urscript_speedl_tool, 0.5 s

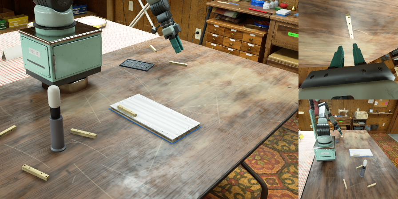R 172 568 1644, 47 86 -20, 35 2 94, 28. Camera 655, 2 46 89, 100 -5 0

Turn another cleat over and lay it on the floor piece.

speedl(in_tool([0.050, 0.023, 0.079, -0.04, -0.10, -0.01]), a=5)
rq_move(178)
